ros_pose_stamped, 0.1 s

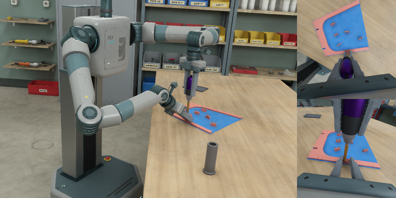R 550 46 27, 25 75 -61, 95 -31 0, 28. L 543 51 158, 0 1 -100, 95 -31 0, 34. Base. Camera 1167 -1331 632, -50 80 -33, 84 54 6
right_pose: {position: {x: 0.5504, y: 0.0463, z: 0.0273}, orientation: {x: -0.727, y: -0.526, z: -0.358, w: 0.258}}
right_gripper: {position: 0.0282}
left_pose: {position: {x: 0.5433, y: 0.0505, z: 0.1576}, orientation: {x: -0.810, y: -0.586, z: -0.002, w: 0.002}}
left_gripper: {position: 0.0339}
base: {forward: 0.0000, left: 0.0000, turn_left: 0.000}

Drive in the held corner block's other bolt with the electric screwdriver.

right_pose: {position: {x: 0.5504, y: 0.0461, z: 0.0258}, orientation: {x: -0.727, y: -0.527, z: -0.356, w: 0.257}}
right_gripper: {position: 0.0003}
left_pose: {position: {x: 0.5436, y: 0.0511, z: 0.1529}, orientation: {x: -0.810, y: -0.586, z: -0.001, w: 0.000}}
left_gripper: {position: 0.0000}
base: {forward: 0.0001, left: 0.0000, turn_left: 0.000}
